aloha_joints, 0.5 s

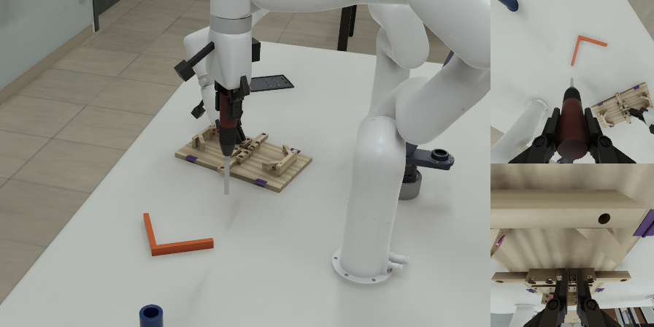R joints 26 27 2 110 19 64 34, 432 -53 56, -44 12 -89, -28 -96 1, 11. L joints -2 -36 1 131 1 85 42, 355 334 336, 0 0 -100, 69 -72 0, 34. Camera 65 1464 896, 19 -84 -51, -97 -24 4
[-0.038, -0.626, 0.017, 2.288, 0.014, 1.479, 0.737, 0.38, 0.460, 0.477, 0.041, 1.920, 0.336, 1.116, 0.586, 0.12]

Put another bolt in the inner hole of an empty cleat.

[-0.038, -0.626, 0.016, 2.285, 0.014, 1.482, 0.737, 0.00, 0.460, 0.466, 0.041, 1.918, 0.334, 1.129, 0.590, 0.12]
